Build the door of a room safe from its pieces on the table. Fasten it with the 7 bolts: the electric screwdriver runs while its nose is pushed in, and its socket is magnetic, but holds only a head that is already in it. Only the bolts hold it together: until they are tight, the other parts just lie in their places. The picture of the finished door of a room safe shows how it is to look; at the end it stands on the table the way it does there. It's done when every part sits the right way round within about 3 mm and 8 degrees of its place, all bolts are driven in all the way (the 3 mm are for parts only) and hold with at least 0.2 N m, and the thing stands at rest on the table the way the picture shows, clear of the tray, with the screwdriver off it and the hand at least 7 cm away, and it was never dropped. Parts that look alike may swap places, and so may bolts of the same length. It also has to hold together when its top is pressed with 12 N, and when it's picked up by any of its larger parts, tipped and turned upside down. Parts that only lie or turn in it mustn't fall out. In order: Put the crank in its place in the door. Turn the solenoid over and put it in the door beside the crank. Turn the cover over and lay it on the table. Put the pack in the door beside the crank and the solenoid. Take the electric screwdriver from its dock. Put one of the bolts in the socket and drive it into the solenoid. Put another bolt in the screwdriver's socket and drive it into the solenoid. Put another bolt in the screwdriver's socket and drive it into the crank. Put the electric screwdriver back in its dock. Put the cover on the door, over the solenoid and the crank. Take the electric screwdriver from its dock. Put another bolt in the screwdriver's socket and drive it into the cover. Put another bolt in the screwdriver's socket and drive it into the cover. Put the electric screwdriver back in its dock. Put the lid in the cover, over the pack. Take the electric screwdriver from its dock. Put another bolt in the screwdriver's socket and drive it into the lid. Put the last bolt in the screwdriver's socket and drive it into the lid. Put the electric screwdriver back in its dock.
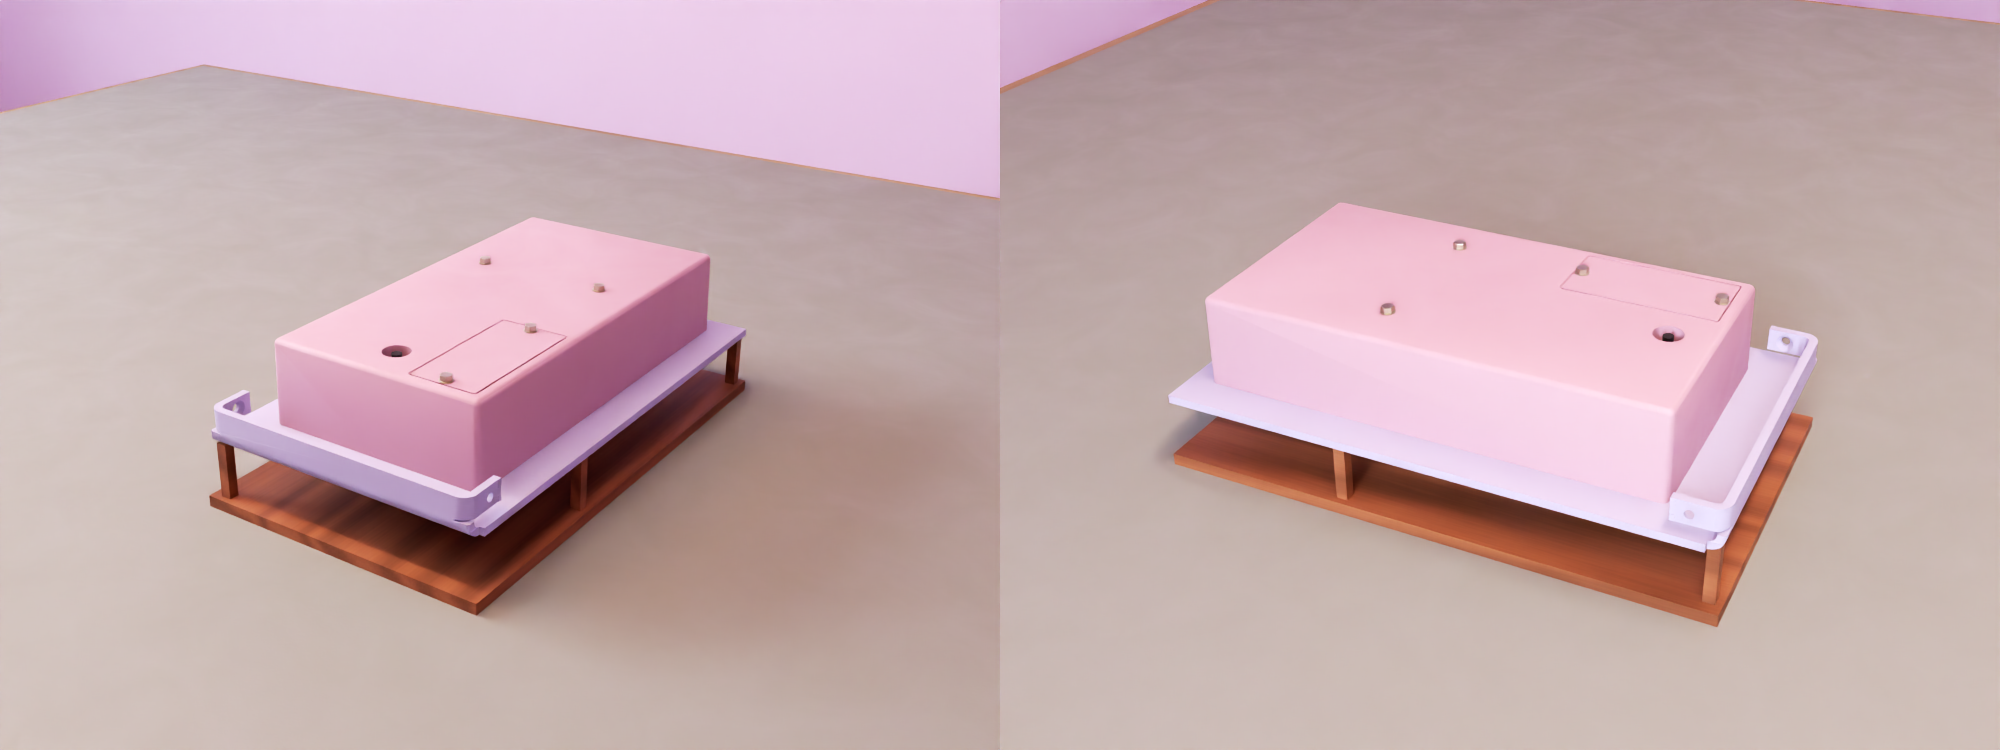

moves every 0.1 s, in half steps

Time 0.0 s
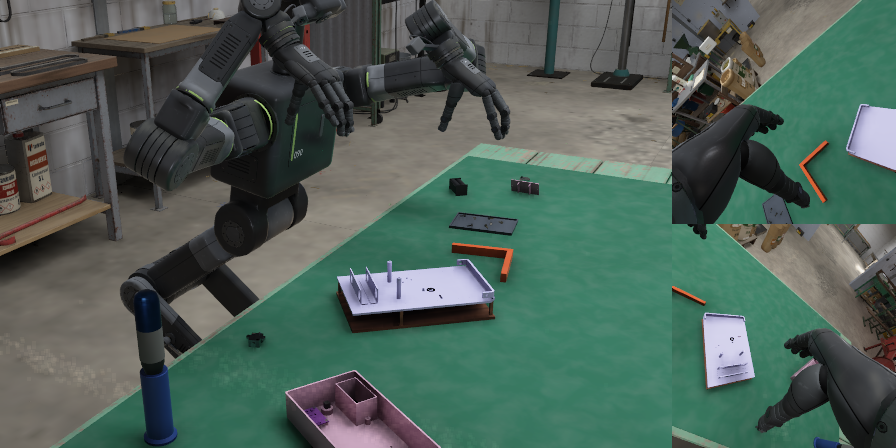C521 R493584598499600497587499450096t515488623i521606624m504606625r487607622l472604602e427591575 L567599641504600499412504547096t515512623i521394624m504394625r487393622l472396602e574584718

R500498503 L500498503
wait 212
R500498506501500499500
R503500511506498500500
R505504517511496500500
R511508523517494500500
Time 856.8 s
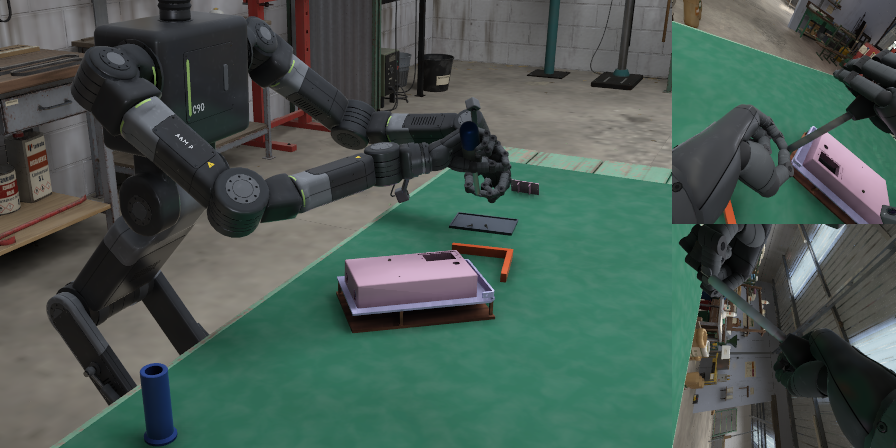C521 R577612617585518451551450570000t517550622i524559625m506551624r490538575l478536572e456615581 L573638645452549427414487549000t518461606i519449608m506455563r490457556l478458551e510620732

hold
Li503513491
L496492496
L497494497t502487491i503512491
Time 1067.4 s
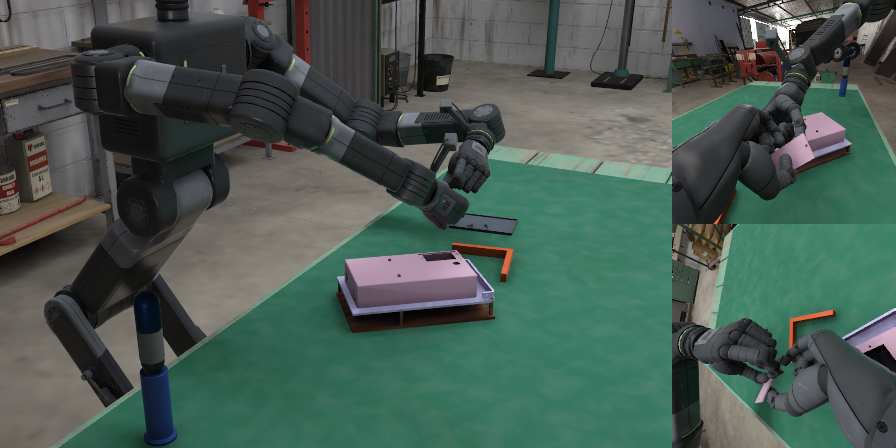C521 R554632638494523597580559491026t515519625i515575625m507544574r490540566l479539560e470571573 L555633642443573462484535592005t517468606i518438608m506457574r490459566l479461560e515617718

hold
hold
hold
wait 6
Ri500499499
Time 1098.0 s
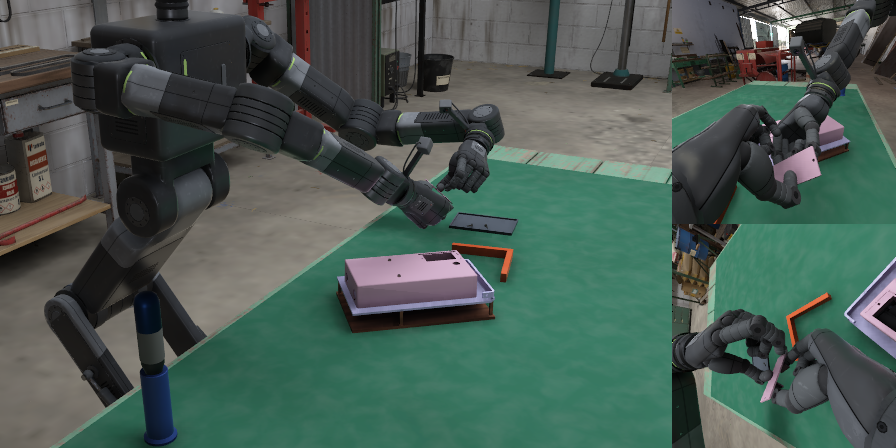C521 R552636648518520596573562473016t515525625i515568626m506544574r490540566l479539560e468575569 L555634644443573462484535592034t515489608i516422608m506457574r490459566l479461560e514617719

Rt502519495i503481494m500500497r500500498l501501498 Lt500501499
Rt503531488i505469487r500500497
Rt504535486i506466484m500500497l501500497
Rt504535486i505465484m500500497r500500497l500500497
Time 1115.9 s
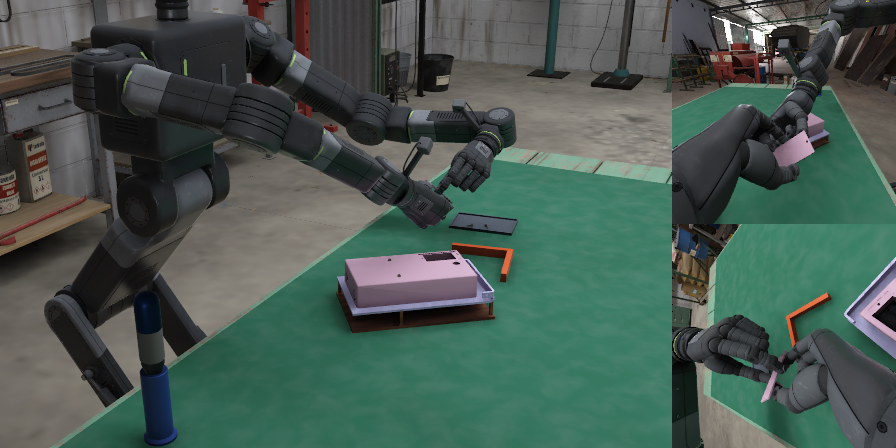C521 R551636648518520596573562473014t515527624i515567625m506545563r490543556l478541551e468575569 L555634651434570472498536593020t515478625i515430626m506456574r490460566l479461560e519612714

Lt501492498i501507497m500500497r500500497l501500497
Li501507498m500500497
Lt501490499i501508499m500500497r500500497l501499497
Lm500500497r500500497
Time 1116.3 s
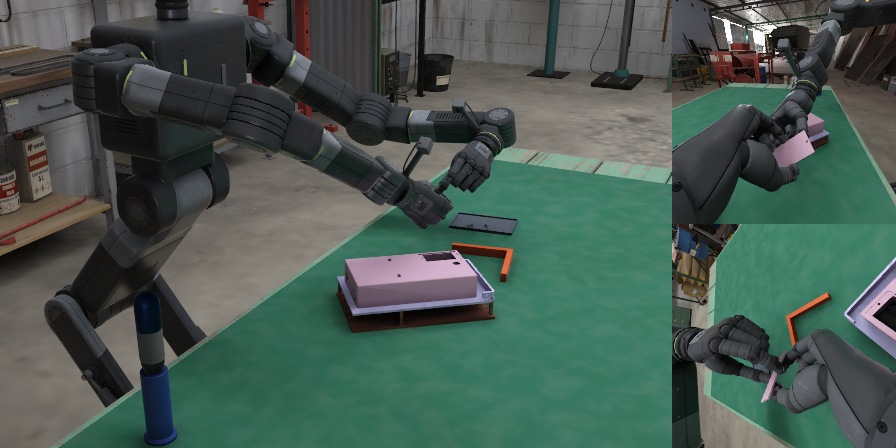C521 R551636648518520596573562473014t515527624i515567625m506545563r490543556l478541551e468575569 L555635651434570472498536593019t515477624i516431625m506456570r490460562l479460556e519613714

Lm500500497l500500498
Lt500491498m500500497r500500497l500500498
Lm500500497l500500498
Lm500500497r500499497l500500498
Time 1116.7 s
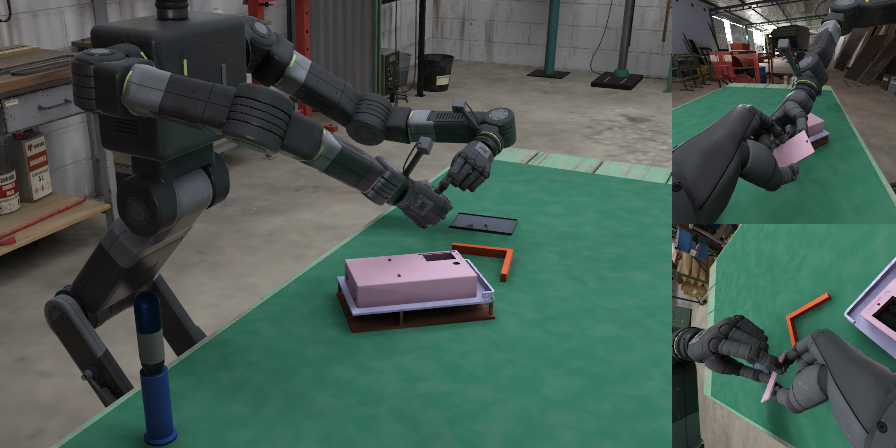C521 R551636648518520596573562473014t515527624i515567625m506545563r490543556l478541551e468575569 L555635651434570472498536593019t515477624i516431625m506456567r490460559l479460554e519613714

Lm500500497l500499498
Rt503535485 Lm500500497r500499498
Lm500499498
Lm500499498r499499499l500499499
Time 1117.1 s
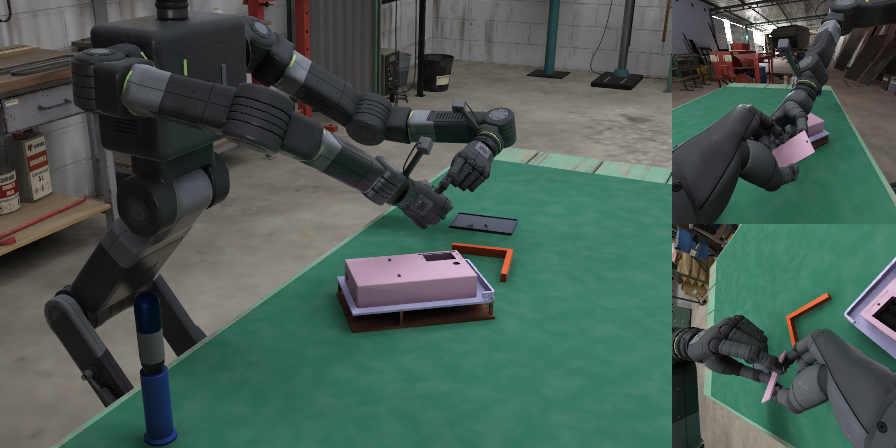C521 R552636648518520596573562473014t514527624i515567625m506545563r490543556l478541551e468575569 L555635651434570472498536593019t515477624i516431626m506456563r491459557l479459552e519613714

Lt501491498r499499499
Rt505535486
Lr500499499
hold
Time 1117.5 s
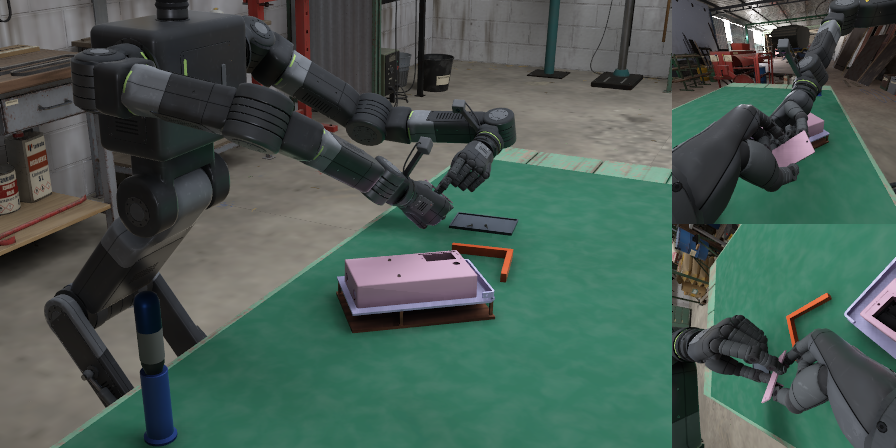C521 R552636648518520596573562473014t514527624i515567625m506545563r490543556l478541551e468575569 L555635651434570472498536593019t515477624i516431625m506455562r490458556l478458551e519613714

hold
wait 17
Rt505535485
hold
hold
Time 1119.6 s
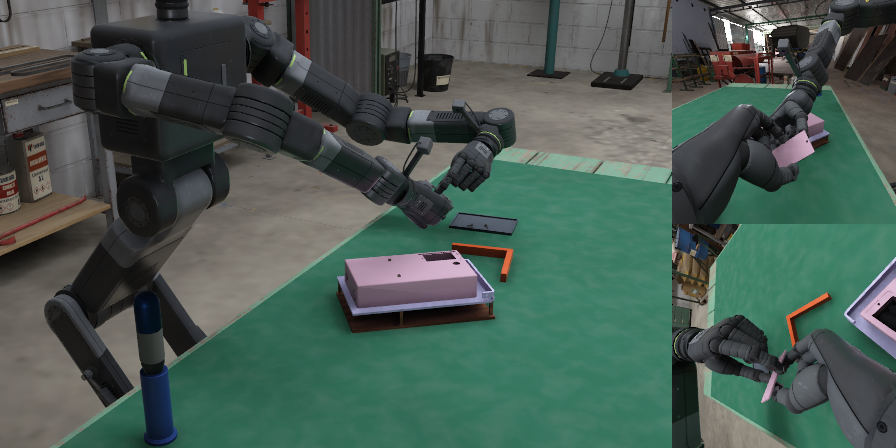C521 R551636648518520596573562473014t515527624i515567625m506545563r490543556l478541551e468575569 L555635651434570472498536593019t515477624i516431625m506455562r490457556l478458551e519613714

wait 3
Li500509498
hold
Lt502491499
hold
hold
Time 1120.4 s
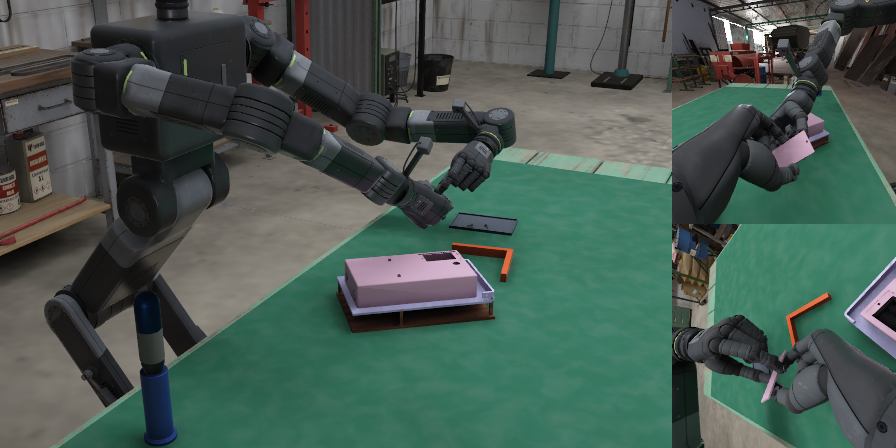C521 R551636648518520596573562473014t515527624i515567625m506545563r490543556l478541551e468575569 L555635651434570472498536593019t516477624i514431625m506455562r490457556l478458551e519613714

Lt501491498
hold
hold
Lt500491498
Rt504532487i506468486
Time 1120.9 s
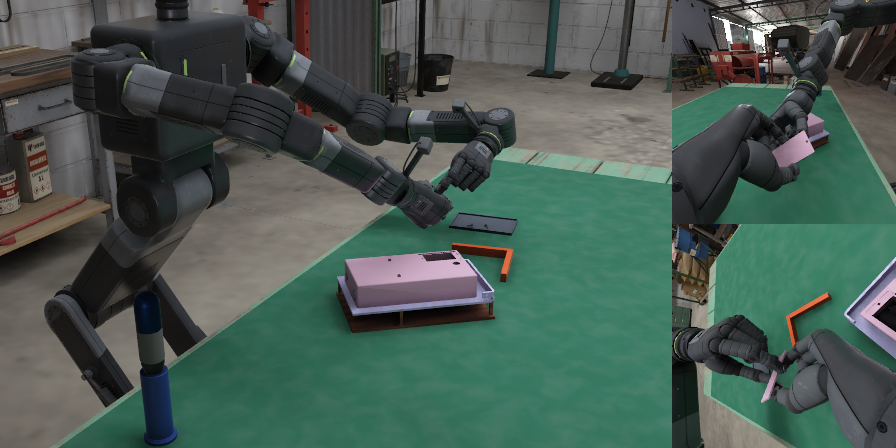C521 R551636648518520596573562473014t515527624i515567625m506545563r490543556l478541551e468575569 L555635651434570472498536593019t515477624i514431625m506455562r490457556l478458551e519613714

Rt501515496i502485496
Rt500499500i501500500
Ri501501500
Rt500499500i500502500 Li502508498
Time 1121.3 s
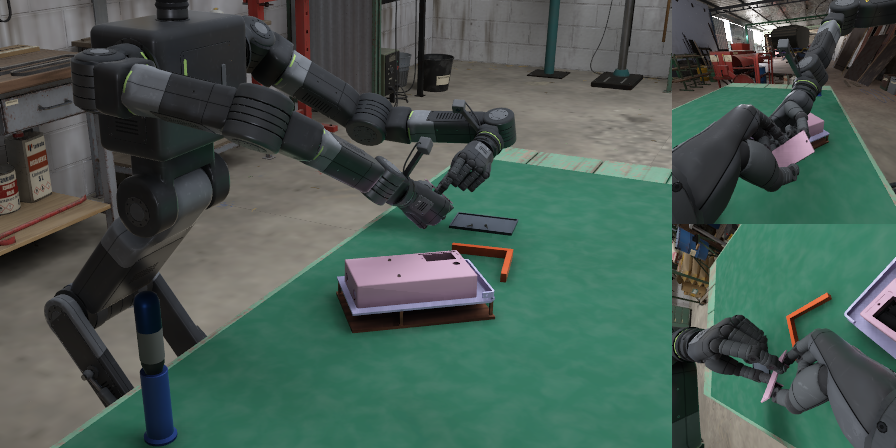C521 R552636648518520596573562473017t515525624i515569626m506545563r490543556l478541551e468575569 L555635651434570472498536593019t515477624i514431625m506455562r490457556l478458551e519613714

Rt500499500i500501500
Rt500497500i500503500
Rt500491500i500508500m500499505r500499504l500500503
Rt500492500i500507500m500500506r500499503l500499503
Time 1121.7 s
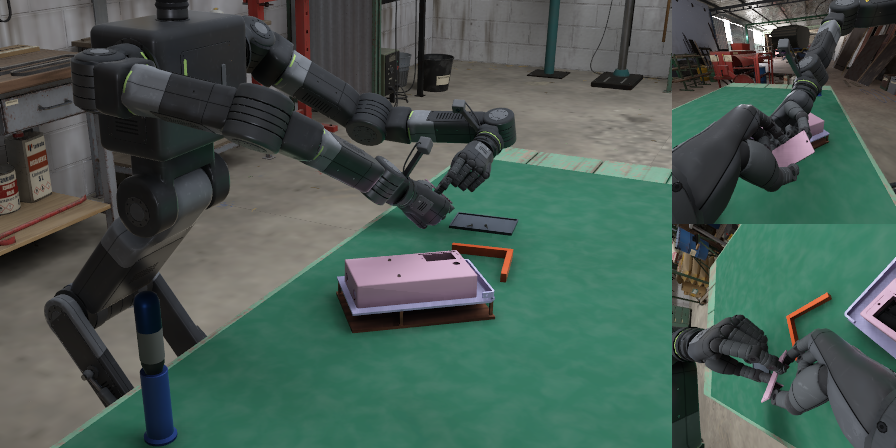C521 R551636648518520596573562473022t515521624i515572626m506545564r490542556l478541551e468575569 L555635650434570472498536593019t515477624i515431625m506455562r490457556l478458551e519613714

Rt500496500i500503500m500500506r500498507l501498506
Rm500500506r500499504l500499504
Rm500499505l500500503
Rm500499504r500500502l500500502
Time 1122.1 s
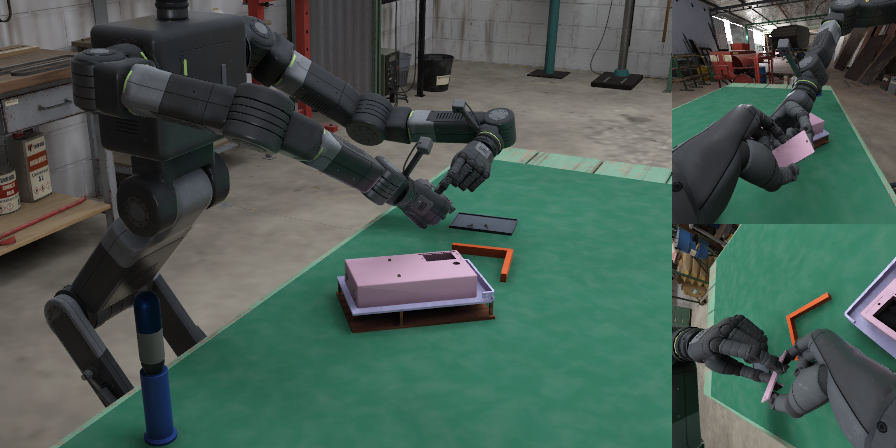C521 R552636648518520596573562473028t515517624i515576626m506544572r490541562l478540557e468575569 L555635650434570472498536593019t515477624i515431625m506455562r490457556l478458551e519613714

Rr500500502
Rr500500502
Rr500500502l500500501
Rl500500501
Rl500499501
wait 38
R494498494
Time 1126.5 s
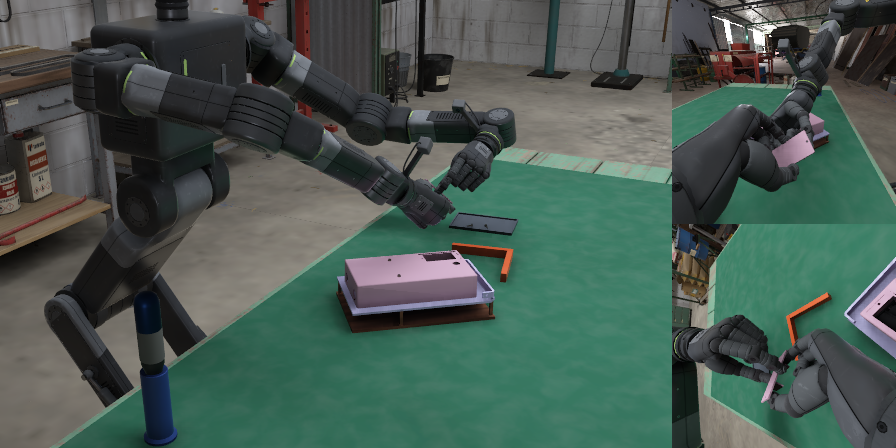C521 R552636648518520596573562473027t515517624i515576626m506543574r490541565l478539559e468575569 L555635650434570472498536593019t515477624i515431625m506455562r490457556l478458551e519613714

R490500487
R486498471
R482496461
R483496456
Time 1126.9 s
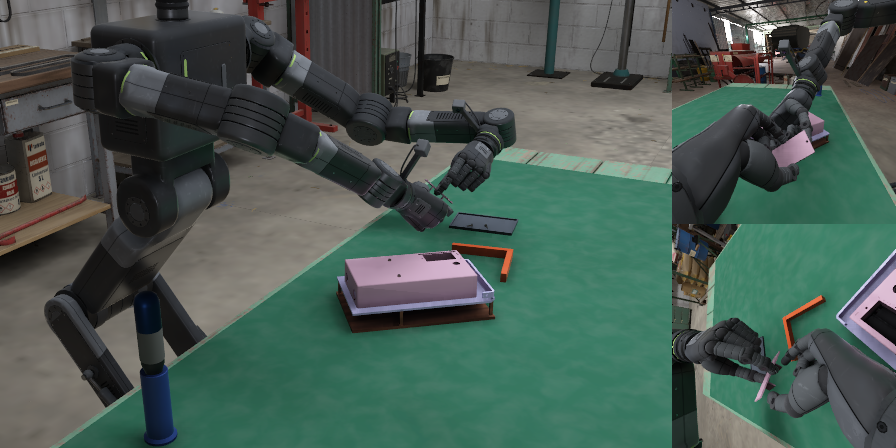C521 R550636645518520596573562473027t515517624i515576626m506543574r490541565l478539559e466575565 L555635651434570472498536593019t515477624i515431625m506455562r490457556l478458551e519613714

R481498460
R485498467
R489498477e495488491
R495498489
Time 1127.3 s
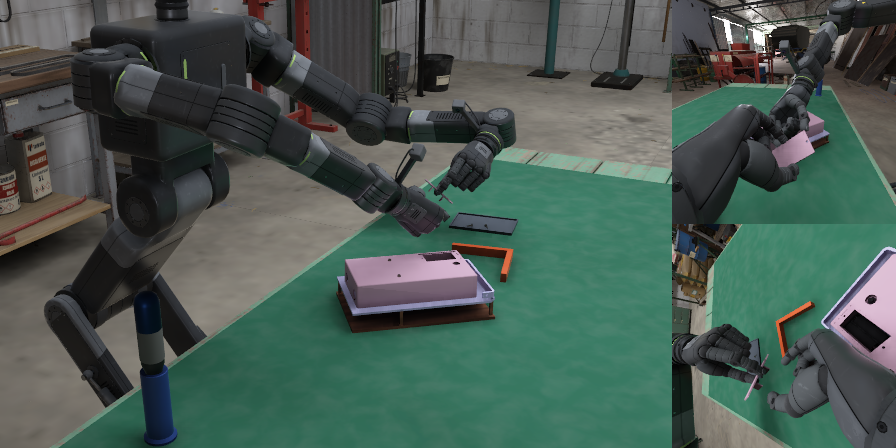C521 R547636638518520596573562473027t515517624i515576626m506543574r490541565l478539559e463574561 L555635650434570472498536593019t515477624i515431625m506455562r490457556l478458551e519613714

hold
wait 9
Lt501491498
hold
hold
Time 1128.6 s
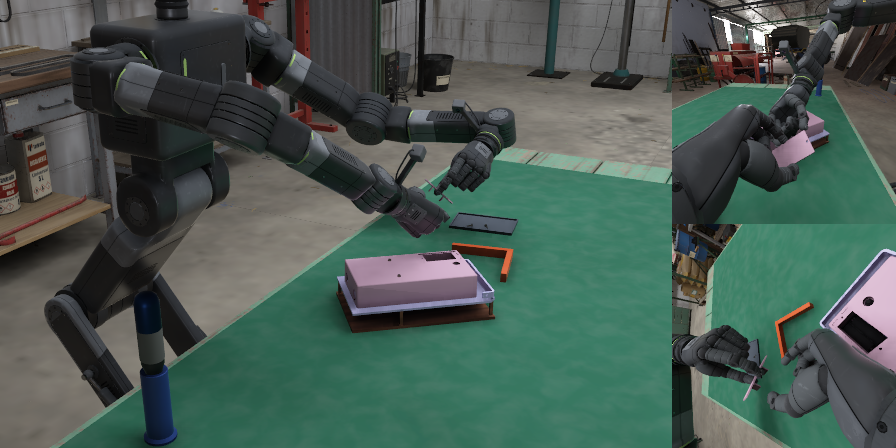C521 R547636637518520596573562473027t515517624i515576626m506543574r490541565l478539559e463573561 L555635650434570472498536593019t515477624i515431625m506455562r490457556l478458551e519612714

hold
Lt501491499
hold
R496498496 L500496500
R492498486 L506488500
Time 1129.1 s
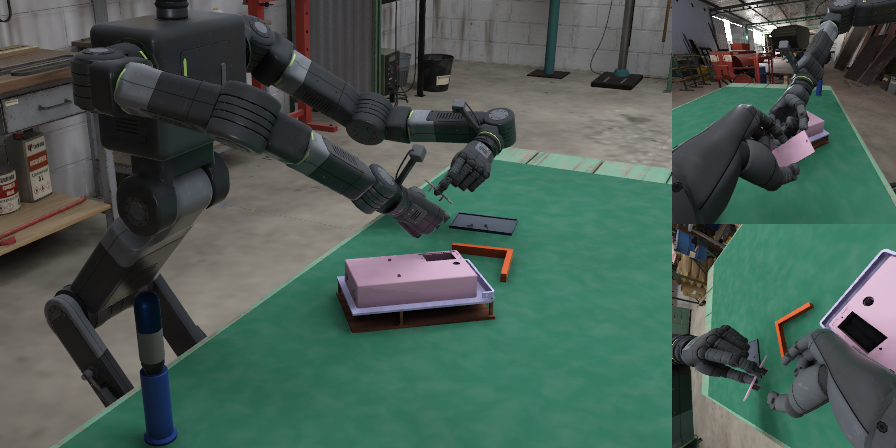C521 R547636637518520596573562473027t515517624i515576626m506543574r490541565l478539559e463573561 L555635651434570472498536593019t515477624i515431625m506455562r490457556l478458551e519612714

R484496471 L513480496502498496500
R474494450 L513470479505494487500
R465494428 L509466461510490479500
R454494411 L497466442513488473500
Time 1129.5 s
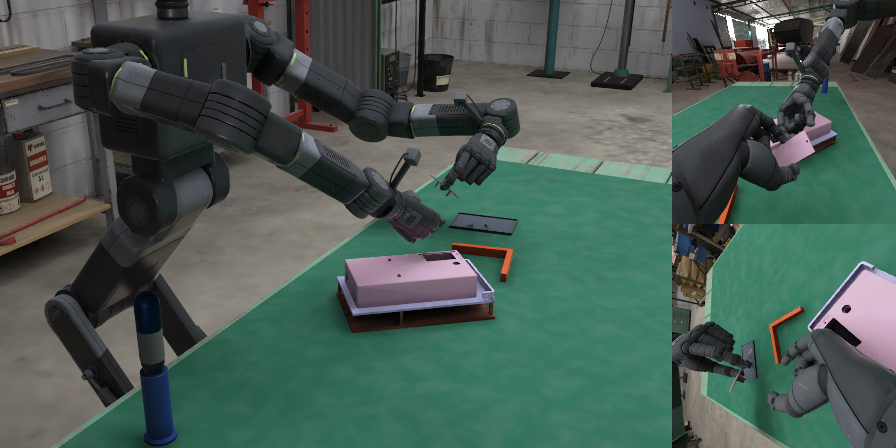C521 R543635628518521596573562473027t515517624i515576626m506543574r490541565l478539559e458571555 L558630647440575472497533594019t515477624i515431625m506455562r490457556l478458551e520610714

R446492403 L489472430516486471500
R441488401 L480484425518484466500
R441486407 L475492424518482464500
R442486417 L472500427519480462500
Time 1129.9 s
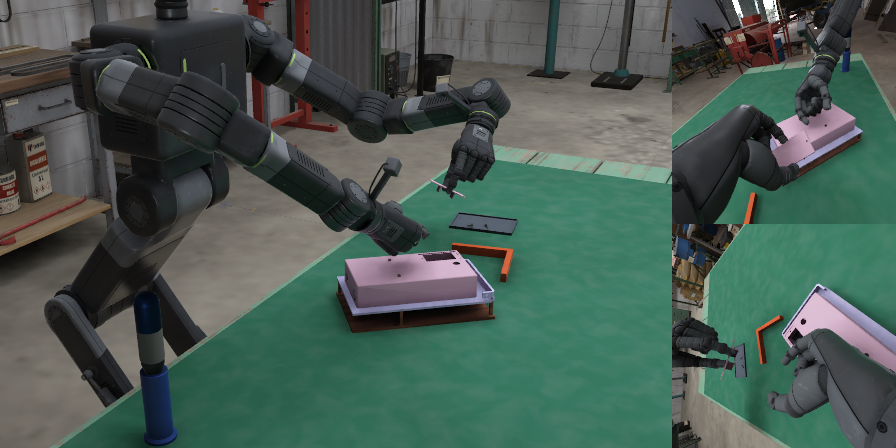C521 R533634609518520596573562473027t515517624i515576626m506543574r490541565l478539559e447566544 L556627633460589477494522597019t515477624i515431625m506455562r490457556l478458551e520611713

R449486430 L472504427519480462500e500504494
R464490448 L472510427518482464500
R480492467 L473516429516482465500
R490494484 L473524432513484468500
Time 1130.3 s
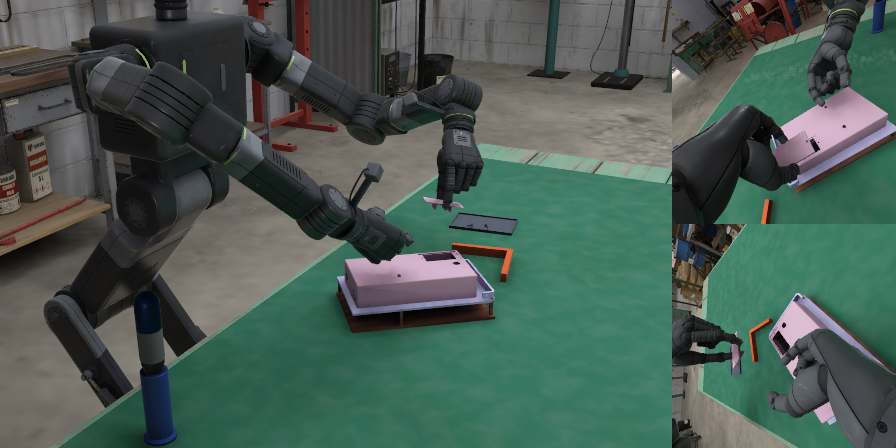C521 R526632598518520596573562473027t515517624i515576626m506543574r490541565l478539559e439562538 L553629621483597485487513598019t515477624i515431625m506455562r490457556l478458551e520612710

L476532440513486471500
L481542460510490479500
L489548480506492486500
L494554494
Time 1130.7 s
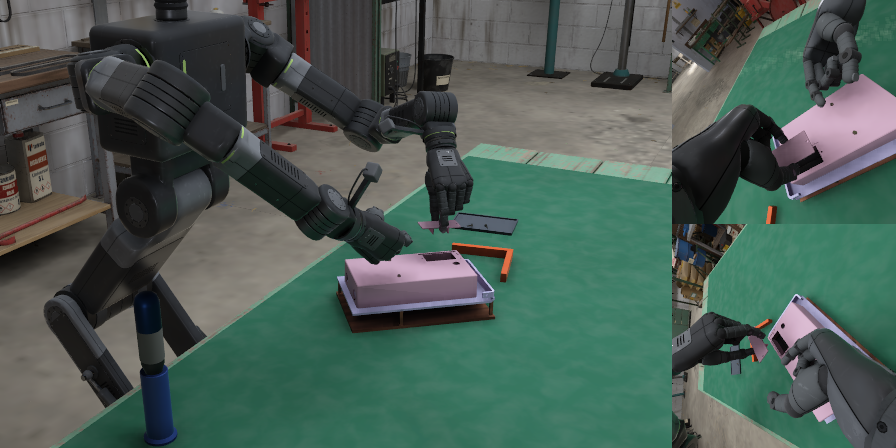C521 R525632597518520596574562473027t515517624i515576626m506543574r490541565l478539559e439561538 L549638611502600493479507598019t515477624i515431625m506455562r490457556l478458551e518615705

L497550497
L500542500501500499500
L500530500
hold
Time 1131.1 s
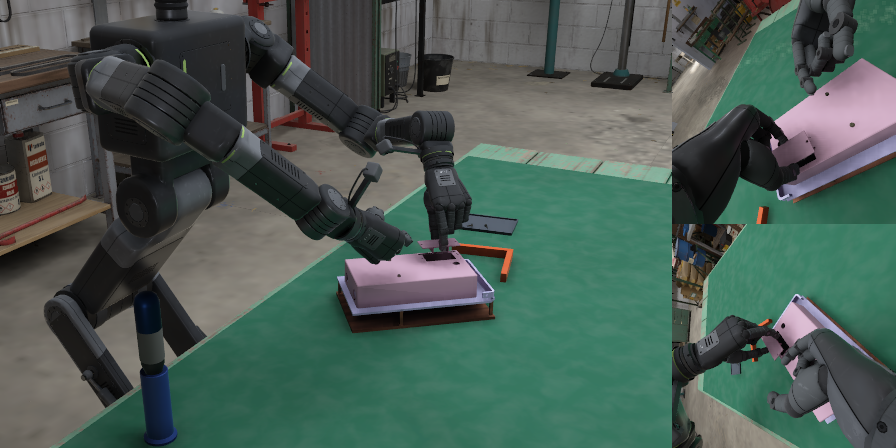C521 R525632597518520596573562473027t515517624i515576626m506543574r490541565l478539559e439561538 L550646610503600494479507597019t515477624i515431625m506455562r490457556l478458551e516618705

L497504500
hold
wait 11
Lt500491498
hold
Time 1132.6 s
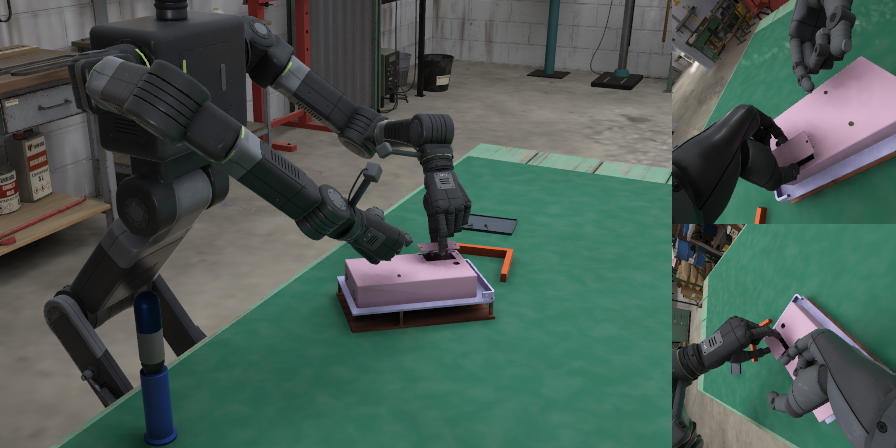C521 R525632597518520596573562473027t515517624i515576626m506543574r490541565l478539559e439561538 L549647610503600494479507597019t515477624i515431625m506455562r490457556l478458551e516618705

hold
hold
L499498501
Lt501491498
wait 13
L499500501
L499504499
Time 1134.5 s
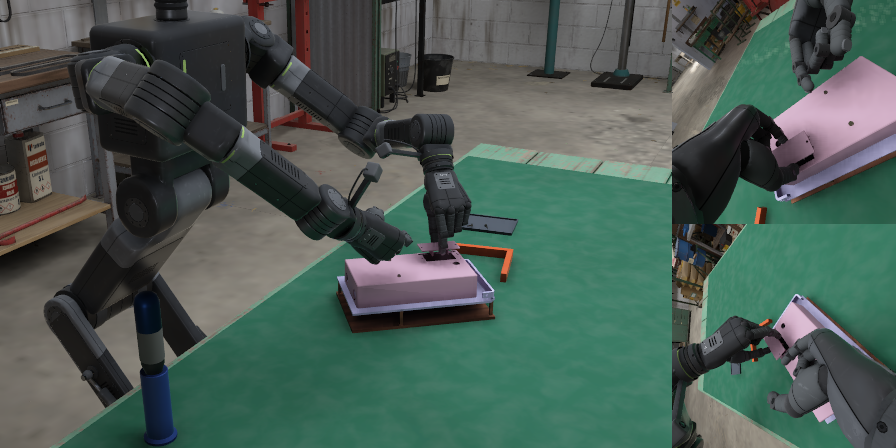C521 R525632597518520596573562473027t515517624i515576626m506543574r490541565l478539559e439561538 L549647610503600494479507597019t515477624i515431625m506455562r490457556l478458551e516618705

L499506499501502499500
L499506499
L499504501
hold
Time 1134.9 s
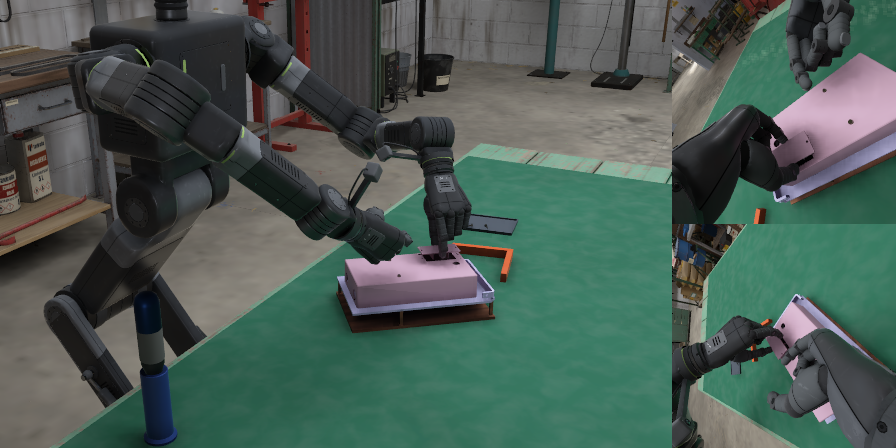C521 R525632597518520596573562473027t515517624i515576626m506543574r490541565l478539559e439561538 L550649610504600494479506598019t515477624i515431625m506455562r490457556l478458551e515618705

hold
hold
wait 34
L499500501
L500502503
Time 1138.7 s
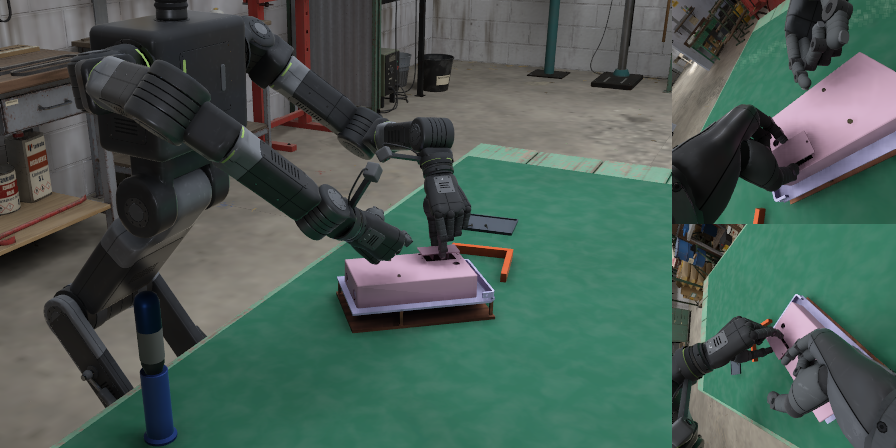C521 R525632597518520596573562473027t515517624i515576626m506543574r490541565l478539559e439561538 L550649610504600494480506598019t515477624i515431625m506455562r490457556l478458551e515618705

L500504503
hold
L500502500
L500504500
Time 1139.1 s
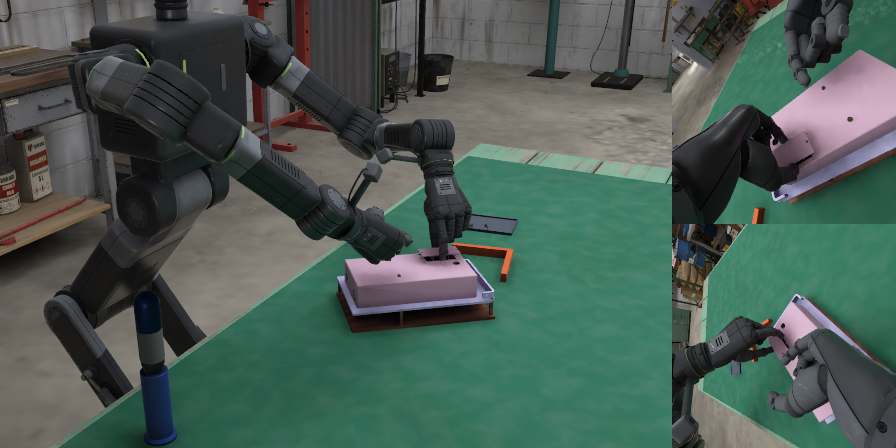C521 R525632597518520596573562473027t515517624i515576626m506543574r490541565l478539559e439561538 L550650610504600494480506598019t515477624i515431625m506455562r490457556l478458551e515619705

L497506500
L497504500
L499498501
hold
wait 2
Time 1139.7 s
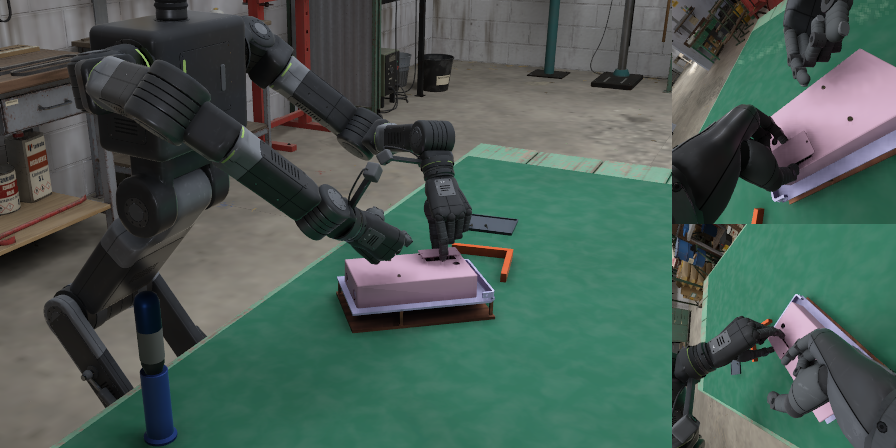C521 R525632597518520596573562473027t515517624i515576626m506543574r490541565l478539559e439561538 L550650610504600494480506598019t515477624i516431625m506455562r490457556l478458551e515619705

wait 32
Li500507499
Lt501496499i500504499
Lt500501500i501500500
L499498501i501499500
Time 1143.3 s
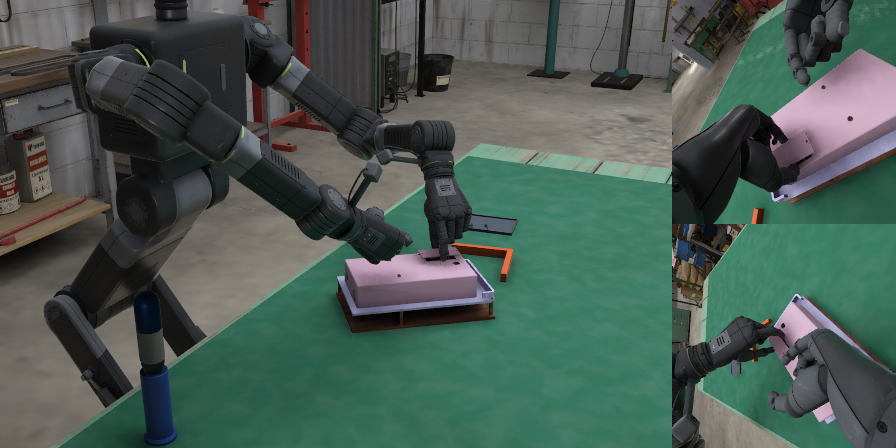C521 R525632597518520596573562473027t515517624i515576626m506543574r490541565l478539559e439561538 L550650610504600494480506598021t515478624i516430625m506455562r490457556l478458551e515619705

Lt500502500i501498500
Lt500502500i500498500
Li500498500
hold
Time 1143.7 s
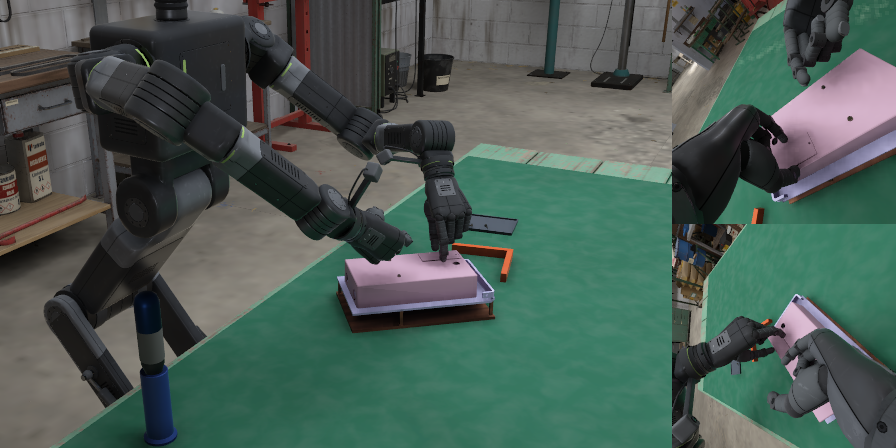C521 R525632597518520596573562473027t515517624i515576626m506543574r490541565l478539559e439561538 L550650610504600494480506598024t515480624i516428625m506455562r490457556l479458551e515619705

Li499498500m500501505r500502504l500501503
hold
Ll500501503
Lr500500501
hold
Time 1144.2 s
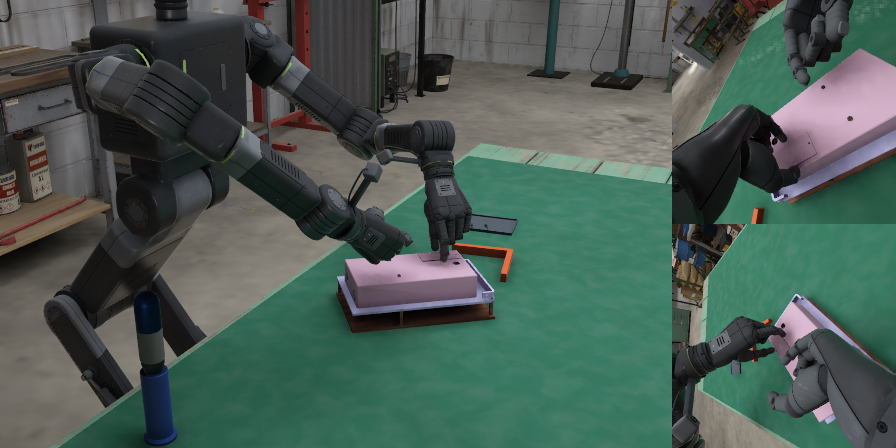C521 R525632597518520596573562473027t515517624i515576626m506543574r490541565l478539559e439561538 L550650610504600494480506598024t515481624i515426625m506456567r490459560l479460554e515619705

hold
Lt500501500
Lt500506500i500494500m500500502r500500502l500501502
L499496501t500510500i500490500m500500504r500500504l500501503
Lm500500505r500501505l500501504
Lm500500504
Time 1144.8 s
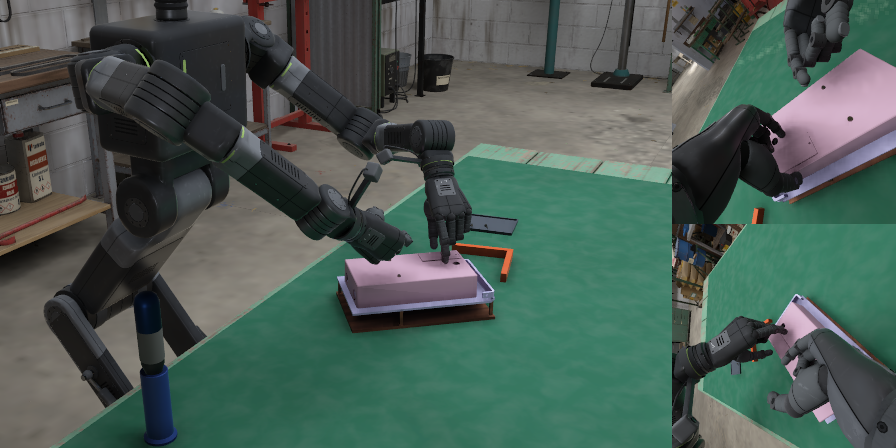C521 R525632597518520596573562473027t515517624i515576626m506543574r490541565l478539559e439561538 L550650610504600494480506598038t515489624i515417625m506456572r490460564l479461558e515619705

Li500498500m500500503r500500502
Lr500500501l500500501
Lr500500501
hold
L497496500
L497492500
L497488500
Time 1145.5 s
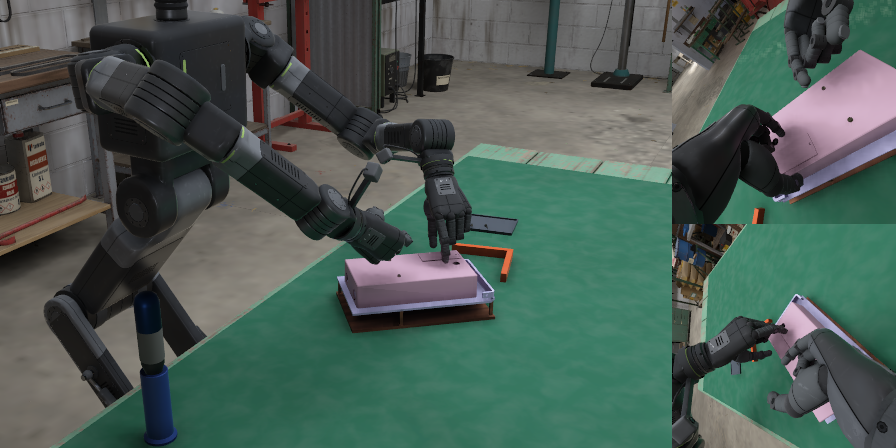C521 R525632597518520596573562473027t515517624i515576626m506543574r490541565l478539559e439561538 L550650610504600494480506598040t515491624i515416625m506456574r490460566l479461559e515619705

L497486500
L499488501
L499488501
hold
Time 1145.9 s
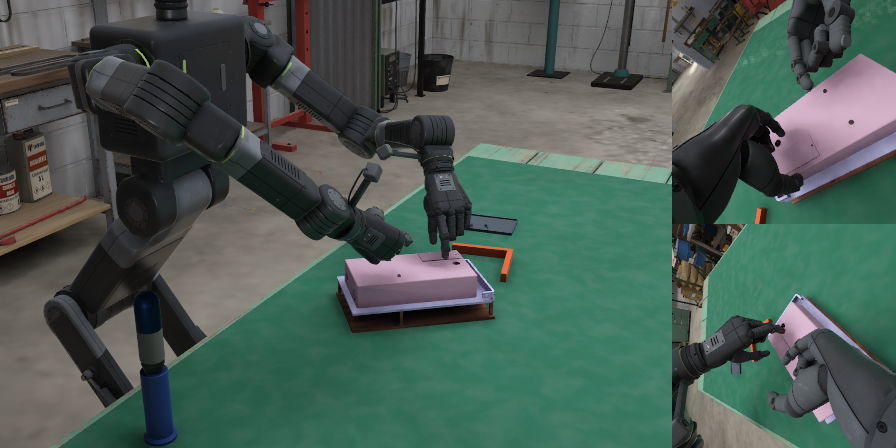C521 R525632597518520596573562473027t515517624i515576626m506543574r490541565l478539559e439561538 L550648610504600494480506598040t515491624i515416625m506456574r490460566l479461559e516618705

L500494500
hold
hold
hold
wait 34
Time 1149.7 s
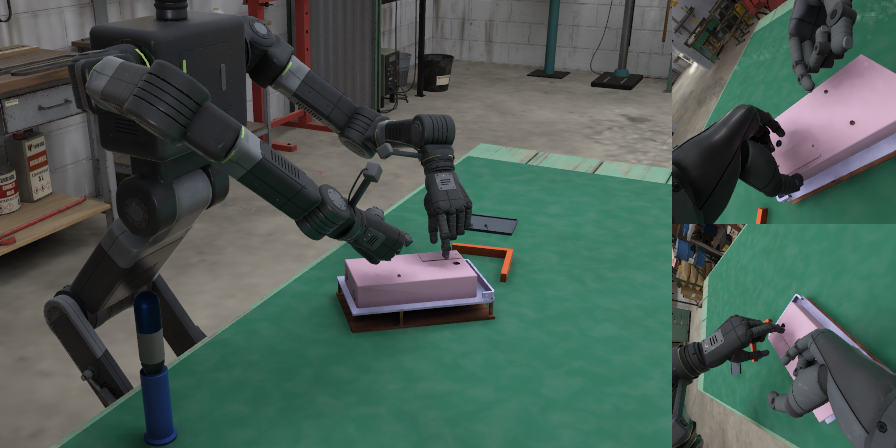C521 R525632597518520596573562473027t515517624i515576626m506543574r490541565l478539559e439561538 L550647610504600494480506598040t515491624i515416625m506456574r490460566l479461559e516618705

L491498505501500501500
L480500511
L466500519
L454500524503500500500
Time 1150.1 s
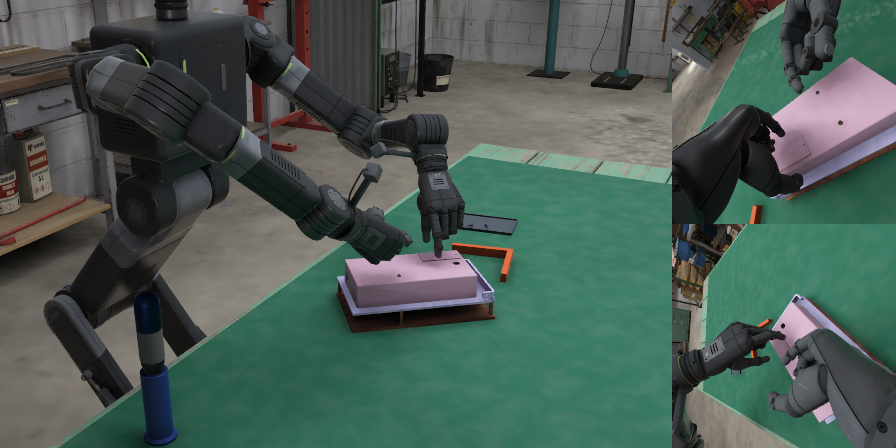C521 R525632597518520596573562473027t515517624i515576626m506543574r490541565l478539559e439561538 L545648612503600495480506598040t515491624i515416625m506456574r490460566l479461559e515619707

L448500527504500502500
L450502526503500503500
L464506520
L481508512
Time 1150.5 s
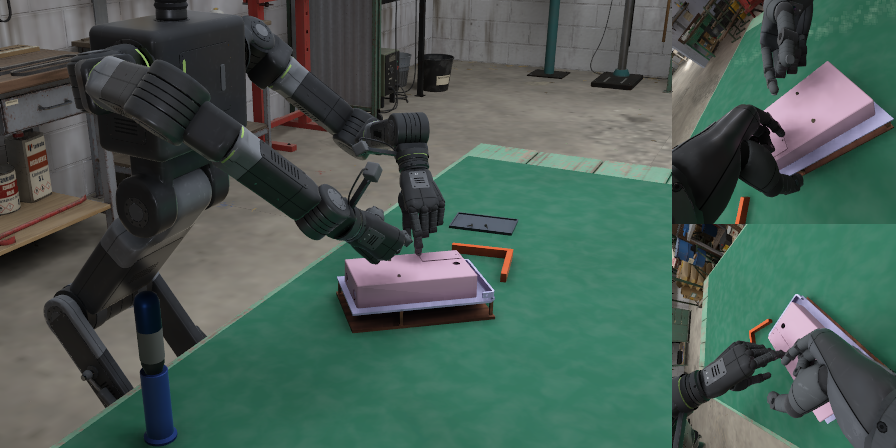C521 R525631597518520596574562473027t515517624i515576626m506543574r490541565l478539559e439561538 L537649617502600497479504598040t515491624i515416625m506456574r490460566l479461559e513621712

L493510504
L499508501
L500506500
hold
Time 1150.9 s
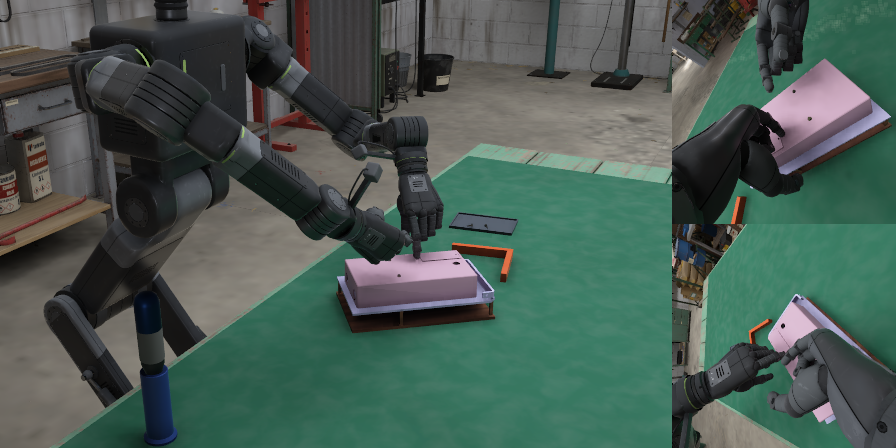C521 R525632597518520596574562473027t515517624i515576626m506543574r490541565l478539559e439561538 L537650617502600497479504598039t515491624i515416625m506456574r490460566l479461559e512622713

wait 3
Li500499500
hold
L500498500
L501498501
hold
L501498501
L501498501i500499501
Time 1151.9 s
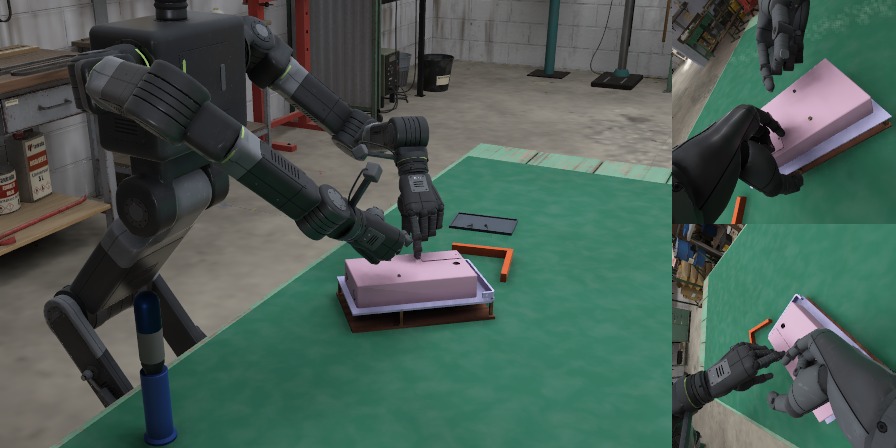C521 R525632597518520596573562473027t515517624i515576626m506543574r490541565l478539559e439561538 L537650617502600497479504598040t515491624i515416625m506456574r490460566l479461559e512622713

L503498503
L503498503
hold
L503498500
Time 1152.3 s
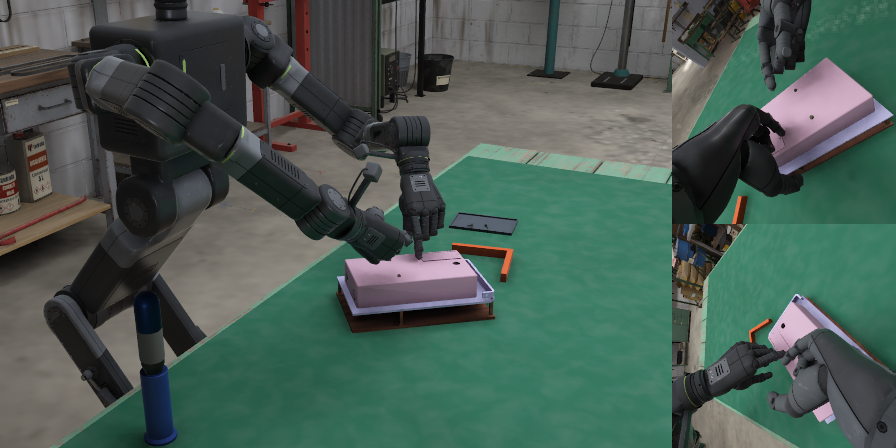C521 R525632597518520596574562473027t515517624i515576626m506543574r490541566l478539559e439561538 L538650617502600496479504598040t515491624i515415626m506456574r490460566l479461559e512621713

hold
Li500501499
hold
Li499501499
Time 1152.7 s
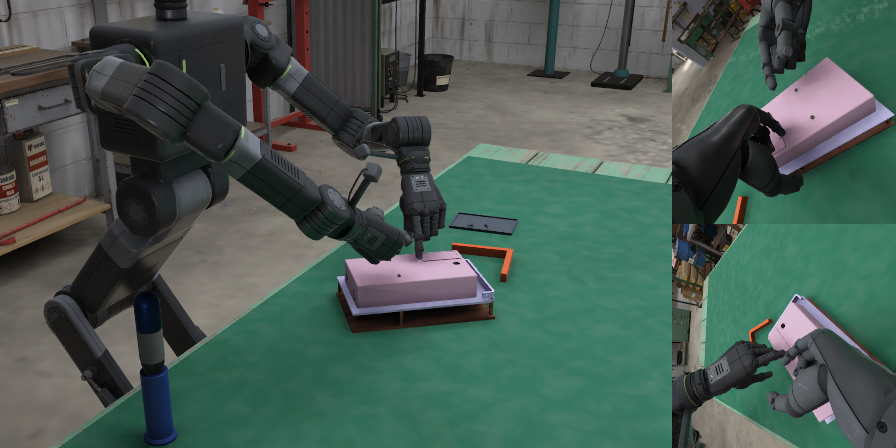C521 R525632597518520596573562473027t515517624i515576626m506543574r490541566l478539559e439561538 L538650617502600497480504598040t515491624i516415625m506456574r490460566l479461559e512621713

hold
hold
hold
hold
hold
hold
Li499501500
Li498501500
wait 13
Li499502500
hold
hold
hold
hold
hold
hold
hold
hold
hold
hold
Li498501500
hold
L503500503
hold
L504500504
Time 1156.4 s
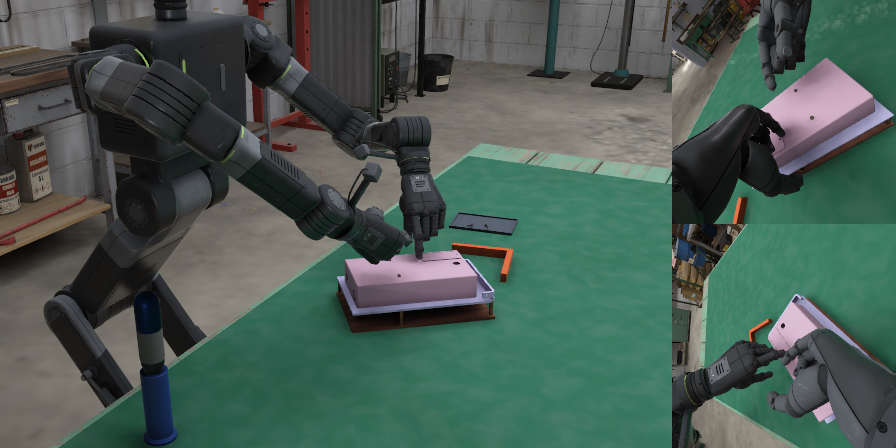C521 R525631597518520596574562473027t515517624i515576626m506543574r490541566l479539559e439561538 L538650617502600497480504598040t515491624i515416625m506456574r490460566l479461559e512621713

L506500503
L507500504
hold
Li498500500
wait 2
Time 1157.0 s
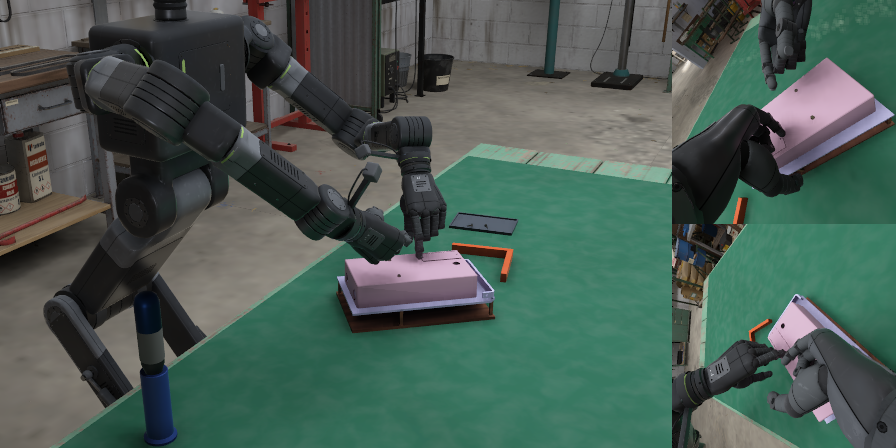C521 R525632597518520596574562473027t515517624i515576626m506543574r490541566l479539559e439561538 L538650617501600496480504598040t515491624i516416625m506456574r490460566l479461559e512621713

hold
hold
hold
hold
hold
Li497500499
hold
hold
hold
hold
hold
Li496500500
hold
hold
hold
hold
hold
hold
hold
Li497501500
hold
hold
hold
hold
Li497500499
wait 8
Li497501500
hold
hold
L503500503
L501498501
L500496500
